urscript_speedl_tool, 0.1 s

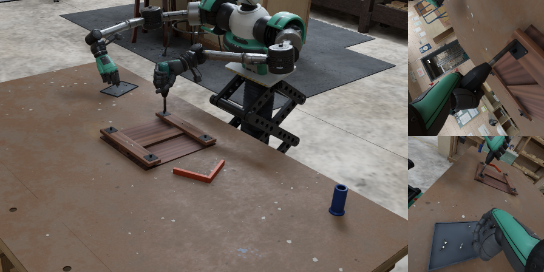R -330 925 2183, 20 97 12, 47 1 -88, 0, tips 18 40 106, 19 53 107, 7 45 65, -10 42 58, -22 41 52. L -122 793 1852, -22 29 -93, 94 -19 -28, 0, tips 37 -65 103, 20 -36 72, 6 -34 72, -9 -29 70, -21 -28 68. Base. Camera 1714, 2 47 88, 100 -5 0

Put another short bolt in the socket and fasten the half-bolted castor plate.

speedl(in_tool([0.000, 0.000, 0.000, 0.00, 0.00, 0.00]), a=5) # right
rq_move(254) # right
set_thumb([0.000, 0.000, 0.000]) # right
set_index([0.000, 0.000, 0.000]) # right
set_middle([0.000, 0.000, 0.000]) # right
set_ring([0.000, 0.000, 0.000]) # right
set_little([0.000, 0.000, 0.000]) # right
speedl(in_tool([0.012, 0.004, 0.042, -0.01, 0.24, 0.01]), a=5) # left
rq_move(255) # left
set_thumb([0.000, 0.000, 0.000]) # left
set_index([0.000, 0.000, 0.000]) # left
set_middle([0.000, 0.000, 0.000]) # left
set_ring([0.000, 0.000, 0.000]) # left
set_little([0.000, 0.000, 0.000]) # left
set_base([0.000, 0.000, 0.00])
